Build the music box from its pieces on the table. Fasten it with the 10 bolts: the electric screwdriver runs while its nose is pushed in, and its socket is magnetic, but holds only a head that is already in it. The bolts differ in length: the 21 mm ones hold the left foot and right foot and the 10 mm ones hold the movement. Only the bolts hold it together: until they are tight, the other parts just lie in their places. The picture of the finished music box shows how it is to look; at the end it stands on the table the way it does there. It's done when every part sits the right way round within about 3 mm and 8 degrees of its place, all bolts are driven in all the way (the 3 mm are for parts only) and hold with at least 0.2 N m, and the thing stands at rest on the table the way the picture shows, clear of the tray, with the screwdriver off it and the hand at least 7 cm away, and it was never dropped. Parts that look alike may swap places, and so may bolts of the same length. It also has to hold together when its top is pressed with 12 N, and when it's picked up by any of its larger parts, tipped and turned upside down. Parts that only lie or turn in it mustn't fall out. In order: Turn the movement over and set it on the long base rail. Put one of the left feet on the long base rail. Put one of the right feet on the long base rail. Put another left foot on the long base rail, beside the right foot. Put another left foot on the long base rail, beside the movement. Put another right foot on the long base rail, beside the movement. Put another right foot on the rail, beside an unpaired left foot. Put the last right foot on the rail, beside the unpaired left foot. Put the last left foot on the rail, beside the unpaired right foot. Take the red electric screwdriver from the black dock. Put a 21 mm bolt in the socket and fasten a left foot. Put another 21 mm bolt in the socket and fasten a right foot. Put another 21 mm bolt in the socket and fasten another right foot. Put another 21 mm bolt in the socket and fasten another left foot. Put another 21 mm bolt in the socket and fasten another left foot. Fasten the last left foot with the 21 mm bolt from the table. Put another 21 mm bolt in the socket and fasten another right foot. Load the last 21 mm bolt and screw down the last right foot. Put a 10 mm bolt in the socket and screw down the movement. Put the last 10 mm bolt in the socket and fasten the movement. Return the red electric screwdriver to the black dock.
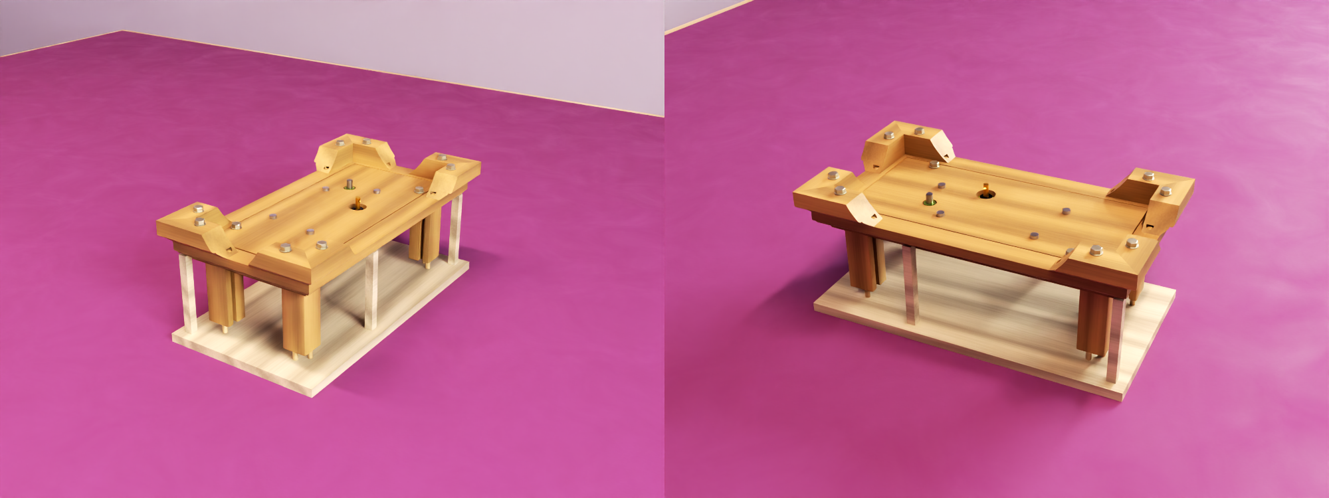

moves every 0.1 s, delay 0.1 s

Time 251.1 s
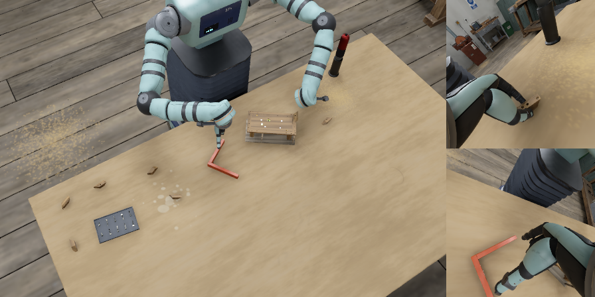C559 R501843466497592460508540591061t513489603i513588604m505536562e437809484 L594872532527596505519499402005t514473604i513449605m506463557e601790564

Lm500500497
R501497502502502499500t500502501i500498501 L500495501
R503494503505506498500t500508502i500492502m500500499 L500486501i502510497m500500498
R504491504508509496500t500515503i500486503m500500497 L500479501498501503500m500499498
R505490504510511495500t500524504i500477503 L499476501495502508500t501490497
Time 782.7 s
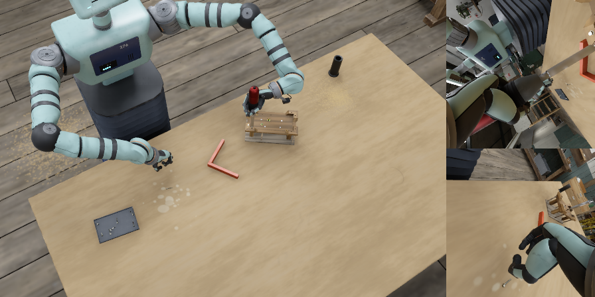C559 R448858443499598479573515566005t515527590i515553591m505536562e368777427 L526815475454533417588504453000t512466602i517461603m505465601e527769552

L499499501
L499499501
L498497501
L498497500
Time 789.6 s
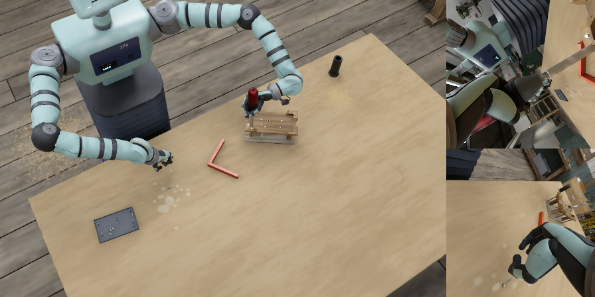C559 R448858443499598479573515566005t515527590i515553591m505536562e368777427 L525818475454533417588504453000t512466602i517461603m505465601e527770552

L499500501
hold
L498499501
hold
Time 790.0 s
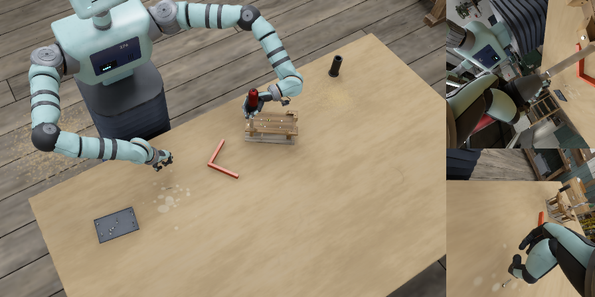C559 R448858443499598479573515566005t515527590i515553591m505536562e368777427 L526819475454533417588504453000t512466602i517461603m505465601e527771552

L498499500
L498499500
L498497501
hold
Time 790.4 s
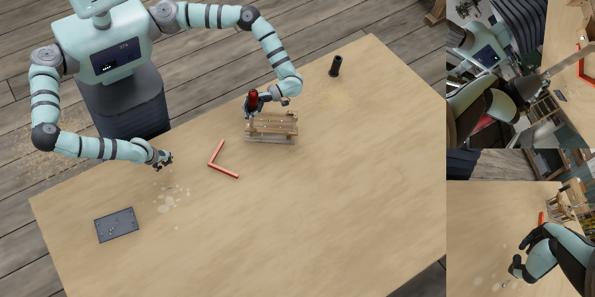C559 R447858443499598479573515566005t515527590i515553591m505536562e368777427 L526819475454533418588504453000t512466602i517461603m505465601e527771551

hold
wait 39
L498498501
L498500501
L498501501
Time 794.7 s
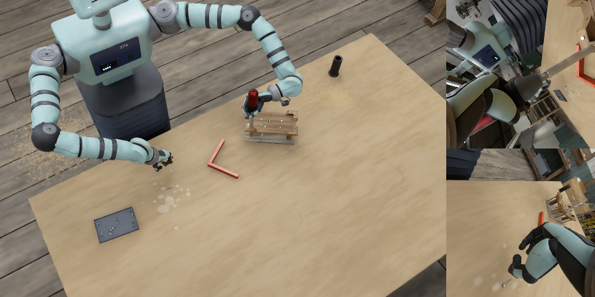C559 R448858443499598479573515566005t515527590i515553591m505536562e368777427 L526819475454533417588504453000t512466602i517461603m505465601e527771552

L498502501
L498503501
hold
hold
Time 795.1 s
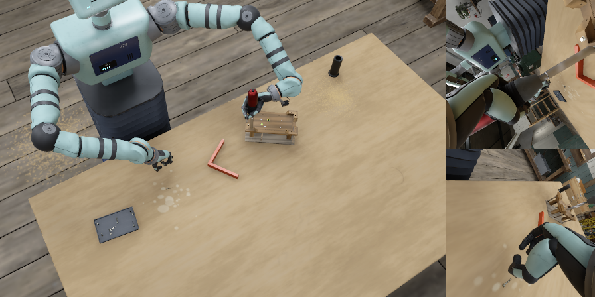C559 R447858443499598479573515566005t515527590i515553591m505536562e368777427 L525820475455534418588504453000t512466602i517461603m505465601e527772551

hold
hold
L499501501
hold
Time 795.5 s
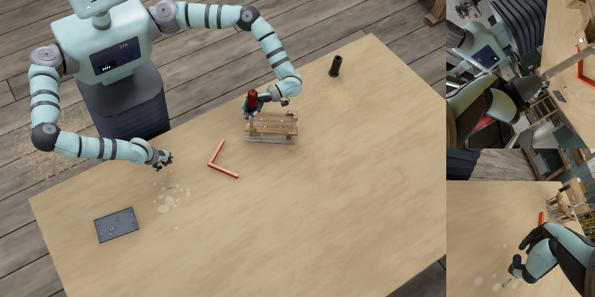C559 R447858443499598479573515566005t515527590i515553591m505536562e368777427 L525820475455534418588504453000t512466602i517461603m505465601e527772551

L499500500
L499500500
hold
L499501501
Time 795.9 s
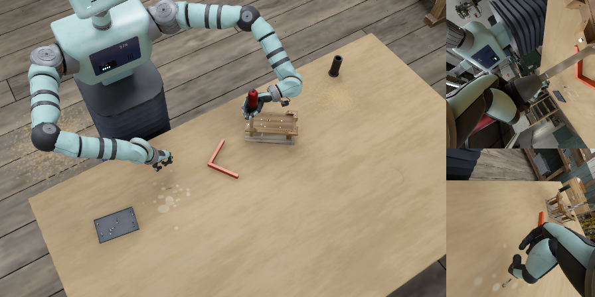C559 R447858443499598479573515566005t515527590i515553591m505536562e368777427 L526820475455534418588504453000t512466602i517461603m505465601e527772551

hold
L498501501
L498501500
hold
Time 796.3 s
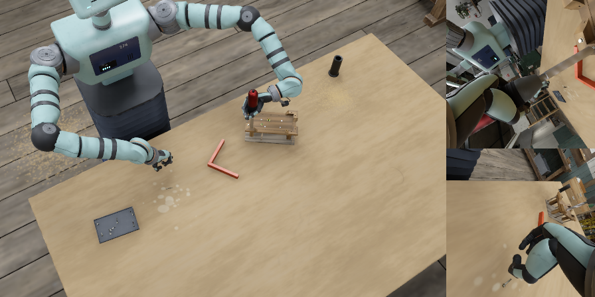C559 R447858443499598479573515566005t515527590i515553591m505536562e368777427 L526820475455534418588504453000t512466602i517461603m505465601e527772551

hold
Lt502477489
hold
hold
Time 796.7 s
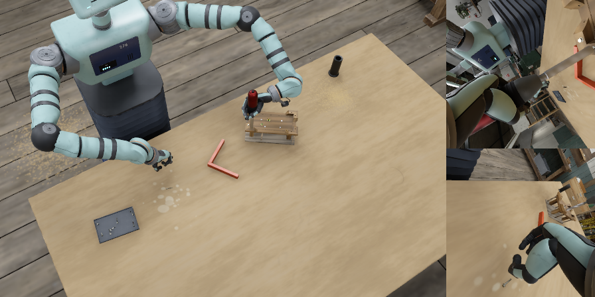C559 R447858443499598479573515566005t515527590i515553591m505536562e368777427 L525820475455534418588504453000t512466602i517461603m505465601e527772551

hold
hold
hold
hold
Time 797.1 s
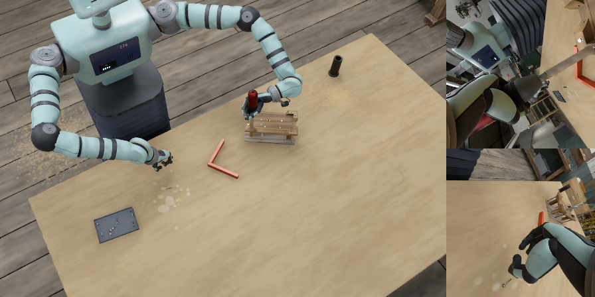C559 R447858443499598479573515566005t515527590i515553591m505536562e368777427 L525820475455534418588504453000t512466602i517461603m505465601e527772551

hold
hold
R496499497
R491499490501502500500 L498500502
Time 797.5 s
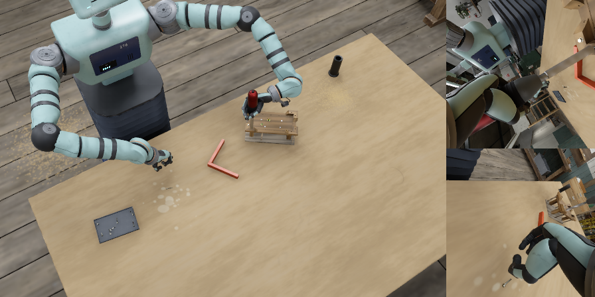C559 R447858443499598479573515566005t515527590i515553591m505536562e368777427 L526820475455534418588504453000t512466602i517461603m505465601e527772551

R484499481502504500500 L498500501
R476498471502505499500
R471496465502506499500 L498501500
R469495463503507499500
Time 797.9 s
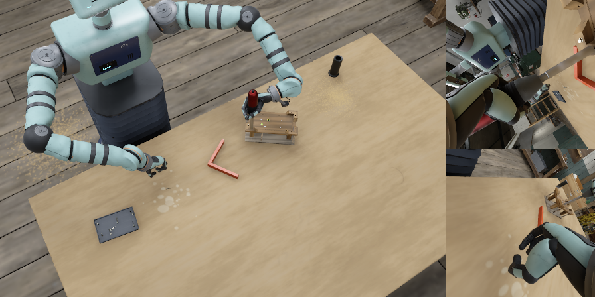C559 R441858435499598482577513563005t515527590i515553591m505536562e360778426 L526821475455534418588504453000t512466602i517461603m505465601e527772551

R469496462504507500500
R471495462504508500500
R471495463503509499500
R470497463503509499500
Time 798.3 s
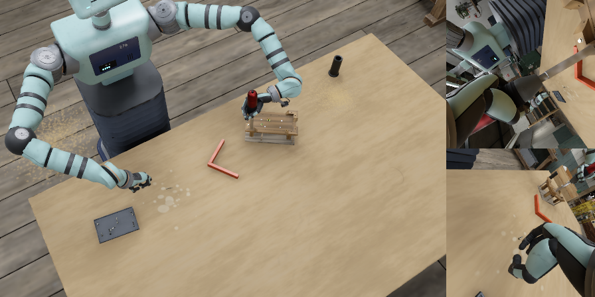C559 R427856418498599487583509554005t515527590i515553591m505536562e346780425 L525821475455534418588504453000t512466602i517461603m505465601e527772551

R470498462504509499500 L499501501
R469501461504510499500
R472508465504511500500
R478517471505510500500
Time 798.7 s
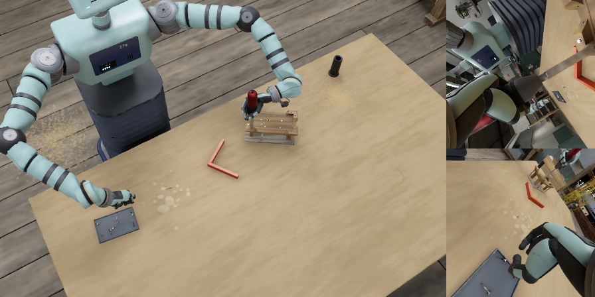C559 R414856401498600494591504542005t515527590i515553591m505536562e337783427 L525821475455534418588504453000t512466602i517461603m505465601e527772551

R486522480504508499500
R494521492501505500500
R498515499
R500506501500501500500 L500500502
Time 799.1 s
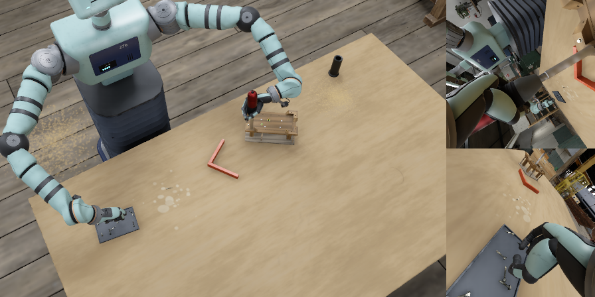C559 R407865392498600500595502531005t515527590i515553591m505536562e338790427 L525821475455534418588504453000t512466602i517461603m505465601e527772551

hold
hold
hold
hold
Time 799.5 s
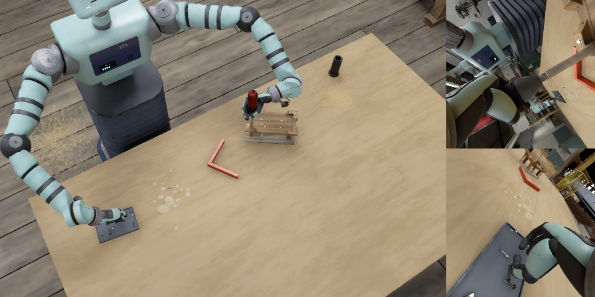C559 R407867392498600500595502530005t515527590i515553591m505536562e338791427 L525821475455534418588504453000t512466602i517461603m505465601e527772551

hold
L499501501
hold
hold
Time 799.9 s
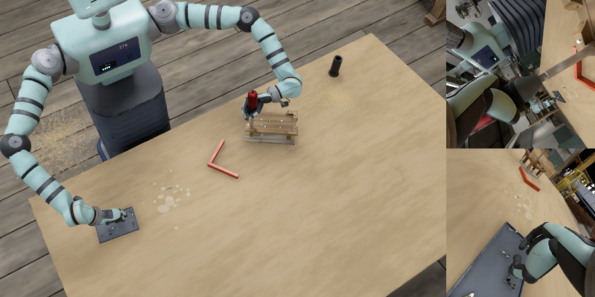C559 R407867392498600500595502530005t515527590i515553591m505536562e338791427 L525821475455534418588504453000t512466602i517461603m505465601e527772551

hold
hold
hold
L499501501
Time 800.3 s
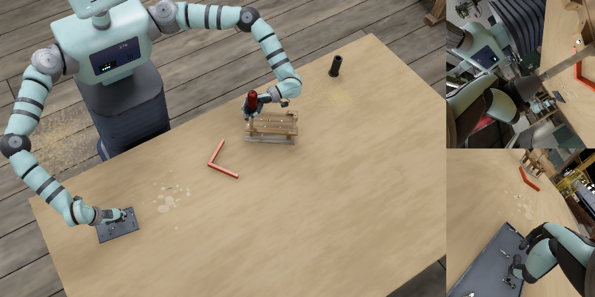C559 R407867392498600500595502530005t515527590i515553591m505536562e338791427 L525821475455534418588504453000t512466602i517461603m505465601e527772551

hold
hold
hold
hold
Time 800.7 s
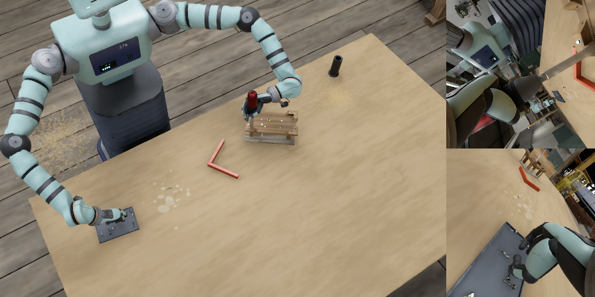C559 R407867392498600500595502530005t515527590i515553591m505536562e338791427 L525822475455534418588504453000t512466602i517461603m505465601e527773551

L500501501
hold
hold
hold
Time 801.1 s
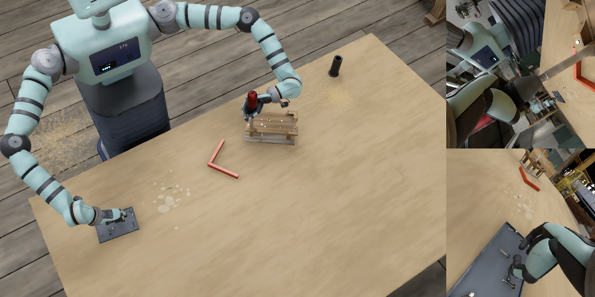C559 R407867392498600500595502530005t515527590i515553591m505536562e338791427 L525822475455534418588504453000t512466602i517461603m505465601e527773551

hold
hold
hold
hold
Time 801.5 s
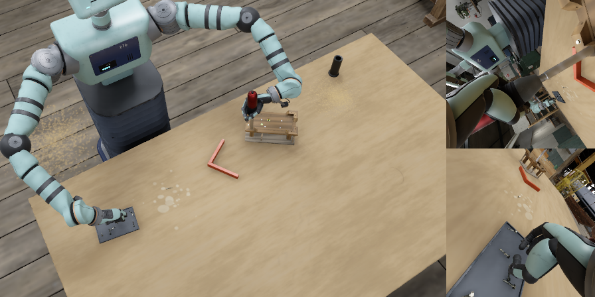C559 R407867392498600500595502530005t515527590i515553591m505536562e338791427 L525822475455534418588504453000t512466602i517461603m505465601e527773551

hold
hold
hold
hold
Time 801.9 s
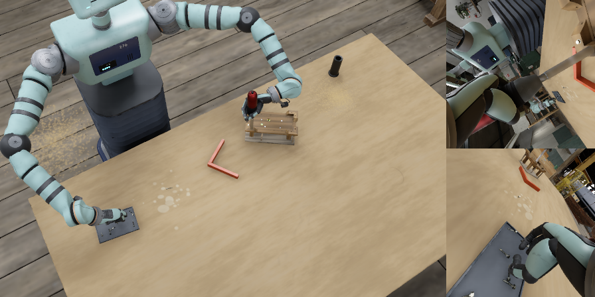C559 R407867392498600500595502530005t515527590i515553591m505536562e338791427 L525822475455534418588504453000t512466602i517461603m505465601e527773551

L500500501t501485494i498513493m499500500
L500499501t499491498i499509496m499498501
L499498501t499496500i499506498m499497502
Lt500498500i499504498m499496502
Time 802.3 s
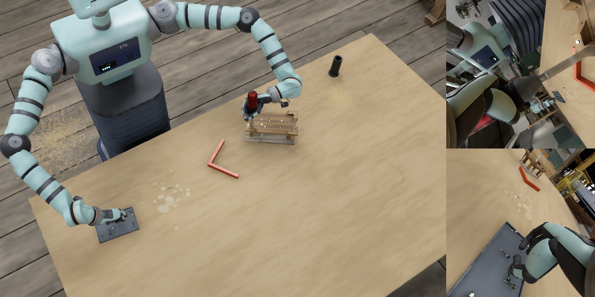C559 R407867392498600500595502530005t515527590i515553591m505536562e338791427 L525821475455534418588504453000t512466602i518460603m504464602e527773551

Lt500499500i500504499
Lt500499500i500503499m500496502
Lt501499500i500502499
Lt501499500i500502499
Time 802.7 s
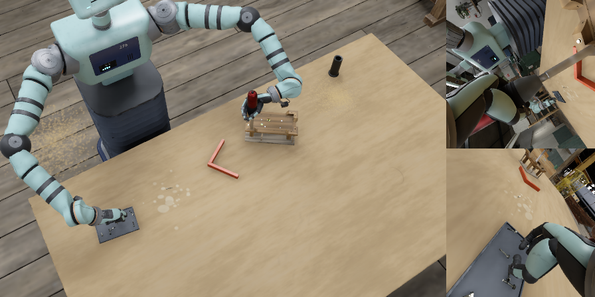C559 R407867392498600500595502530005t515527590i515553591m505536562e338791427 L525821475455534418588504453000t511470603i517458605m503461604e527772551

Li500501500
hold
L500500501501501499500t502499501m500499501
L500501501502501496500
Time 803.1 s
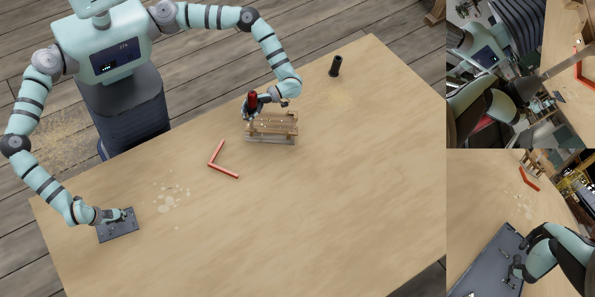C559 R407867392498600500595502530005t515527590i515553591m505536562e338791427 L525821475455534418588504453000t511471603i518457605m504459604e527772551

L500501501502501495500
L500501502502502495500i500502499
L500501502502502495500
L500501502502501494500
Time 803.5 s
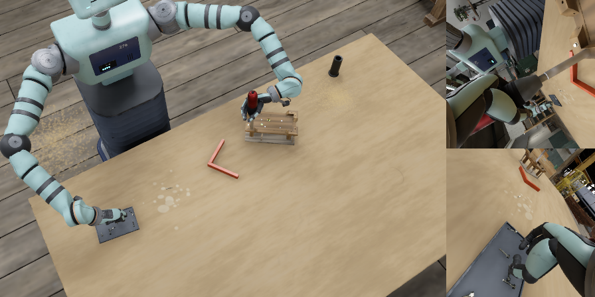C559 R407867392498600500595502530005t515527590i515553591m505536562e338791427 L526822475455540420587500451004t512473605i518456605m504459605e527771550

L500502502502501494500
L499502502502502494500t500497499
L500501501502502496500
hold
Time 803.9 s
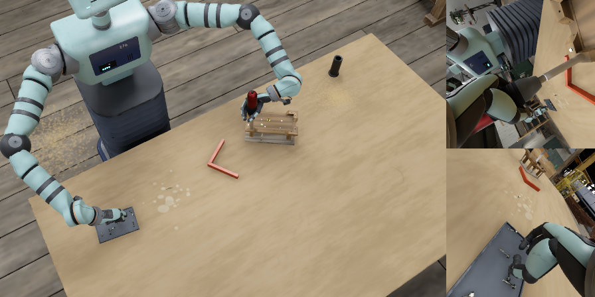C559 R407867392498600500595502530005t515527590i515553591m505536562e338791427 L526823476457546422586494449003t513473605i518455605m504459605e526769551

hold
Lt500498500
hold
Lt501489497i499509497m500502498
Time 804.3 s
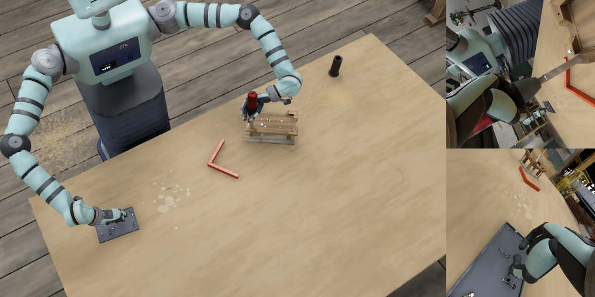C559 R407867392498600500595502530005t515527590i515553591m505536562e338791427 L526823476457547423585494448003t513472604i518455605m504459605e526769550

Lt503478491i499516493m500506496
Lt504469484i498523488m501510494
Lt503473486i499522487
Lt503477489m501505497
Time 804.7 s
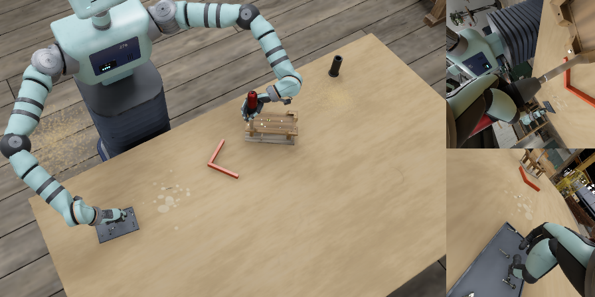C559 R407867392498600500595502530005t515527590i515553591m505536562e338791427 L526823476457547423585494448000t513465602i516458604m503463602e526769550

hold
Li498520489
Lt503477488
hold
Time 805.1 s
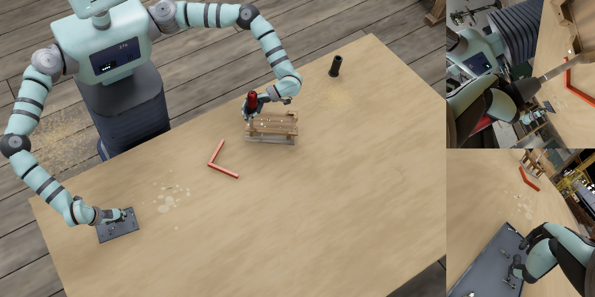C559 R407867392498600500595502530005t515527590i515553591m505536562e338791427 L526823476457547423586494448000t513465602i518459603m503465601e526769550

Li498520489
Lt503478489
hold
hold
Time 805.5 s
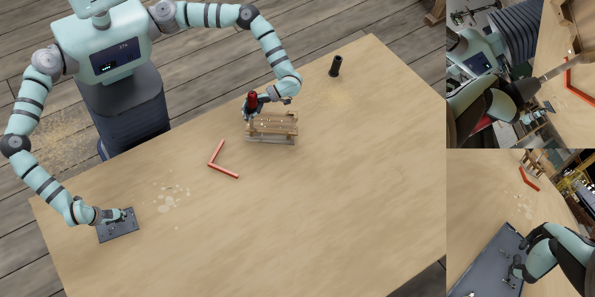C559 R407867392498600500595502530005t515527590i515553591m505536562e338791427 L526823476457547423586494448000t513464601i518458604m503465601e526769550

hold
hold
L500499501i498521488
L500498502499500500500t503479490
L503497507494500502500
